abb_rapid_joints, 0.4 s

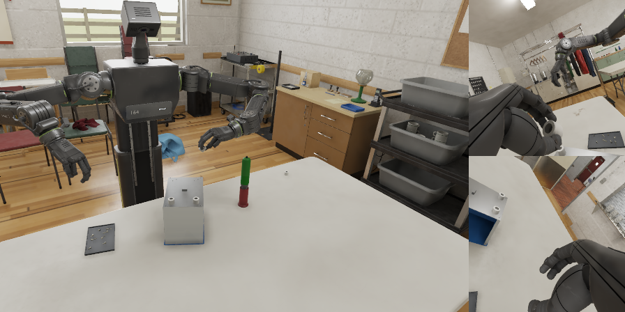R joints 21 82 -15 118 90 -62 -6, 453 -331 317, 0 0 -100, 82 57 0, 36, tips 12 15 104, 20 64 106, 5 64 105, -8 34 55, -18 33 50. L joints 78 60 -89 105 156 -43 -63, 446 88 325, -22 -61 -76, -29 79 -54, 15, tips 13 -26 103, 20 -53 105, 6 -54 104, -8 -36 47, -18 -35 43. Torso joints 787. Base. Camera 1346 -381 791, -75 50 -44, 53 84 5
T_ROB_R: MoveAbsJ [21.3,82.2,-15.0,117.6,90.0,-62.2,-5.9], vmax, fine, tool0;
T_ROB_R: g_MoveTo 36.0;
T_ROB_R: Set_thumb [12.2,15.2,104.3];
T_ROB_R: Set_index [20.3,63.6,105.6];
T_ROB_R: Set_middle [5.3,64.0,105.2];
T_ROB_R: Set_ring [-8.0,33.7,55.0];
T_ROB_R: Set_little [-18.2,33.3,49.7];
T_ROB_L: MoveAbsJ [77.7,59.7,-89.3,105.5,155.6,-43.5,-62.6], vmax, fine, tool0;
T_ROB_L: g_MoveTo 14.8;
T_ROB_L: Set_thumb [13.3,-26.3,103.4];
T_ROB_L: Set_index [20.1,-53.5,104.9];
T_ROB_L: Set_middle [5.5,-53.9,104.4];
T_ROB_L: Set_ring [-8.4,-36.0,47.1];
T_ROB_L: Set_little [-18.4,-35.3,42.9];
Set_torso [786.7];
Set_base [0.0,0.0,0.0];

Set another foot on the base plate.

T_ROB_R: MoveAbsJ [20.5,81.8,-13.8,117.6,89.9,-62.8,-5.9], vmax, fine, tool0;
T_ROB_R: g_MoveTo 36.2;
T_ROB_R: Set_thumb [12.2,15.3,104.3];
T_ROB_R: Set_index [20.2,63.5,105.6];
T_ROB_R: Set_middle [5.3,64.4,105.3];
T_ROB_R: Set_ring [-8.0,33.9,54.9];
T_ROB_R: Set_little [-18.1,33.3,49.7];
T_ROB_L: MoveAbsJ [68.6,58.3,-81.6,106.4,155.7,-36.9,-59.8], vmax, fine, tool0;
T_ROB_L: g_MoveTo 0.2;
T_ROB_L: Set_thumb [13.3,-37.3,100.4];
T_ROB_L: Set_index [18.8,-47.4,103.3];
T_ROB_L: Set_middle [5.3,-48.7,102.5];
T_ROB_L: Set_ring [-8.6,-35.3,47.5];
T_ROB_L: Set_little [-18.1,-35.3,42.8];
Set_torso [785.1];
Set_base [-0.1,-0.1,0.0];
